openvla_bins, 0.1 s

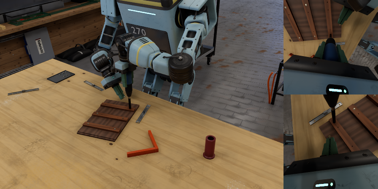R -103 10 1570, 51 86 -4, -68 37 -64, 2. L -66 -56 1450, 3 86 50, 63 -41 66, 35. Base. Camera 836, -3 -87 -50

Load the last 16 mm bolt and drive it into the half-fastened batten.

132 134 126 127 131 127 0 128 128 128 128 128 128 1 128 128 128
